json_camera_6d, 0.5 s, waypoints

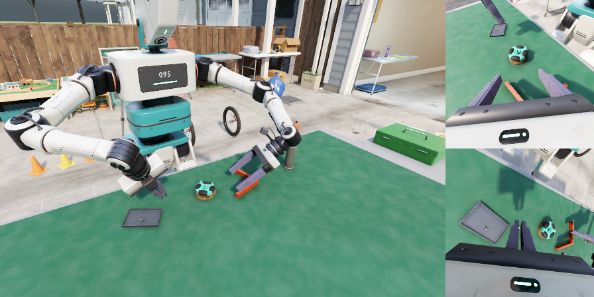R -210 148 781, 12 52 85, 76 -59 25, 6. L 53 115 886, -76 62 17, -19 -47 86, 103. Base. Camera 583, 2 -88 -48
{"right": {"position": [-0.210, 0.148, 0.781], "rotation": [-0.632, -0.616, 0.470, 0.765, -0.593, 0.251], "gripper": 0.006}, "left": {"position": [0.053, 0.115, 0.886], "rotation": [-0.614, -0.624, -0.483, -0.194, -0.474, 0.859], "gripper": 0.103}, "base": [0.000, 0.000, 0.000]}

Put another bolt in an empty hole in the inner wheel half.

{"right": {"position": [-0.154, 0.129, 0.796], "rotation": [-0.210, -0.938, 0.277, 0.879, -0.305, -0.366], "gripper": 0.007}, "left": {"position": [0.053, 0.115, 0.886], "rotation": [-0.614, -0.625, -0.483, -0.194, -0.474, 0.859], "gripper": 0.103}, "base": [0.000, 0.000, 0.000]}
